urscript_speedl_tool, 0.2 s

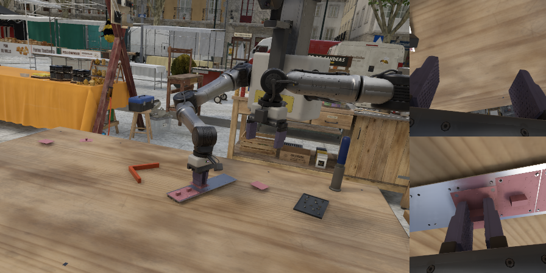R 21 461 986, -1 100 0, -71 -1 -70, 17. L 201 236 832, -1 100 0, 70 0 -71, 88. Base. Camera 501, 2 28 96, 100 -9 0

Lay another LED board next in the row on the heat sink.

speedl(in_tool([-0.001, 0.000, 0.021, 0.00, 0.00, -0.04]), a=5) # right
rq_move(255) # right
speedl(in_tool([0.000, 0.000, 0.000, 0.00, 0.00, 0.00]), a=5) # left
rq_move(15) # left
set_base([0.000, 0.000, 0.00])
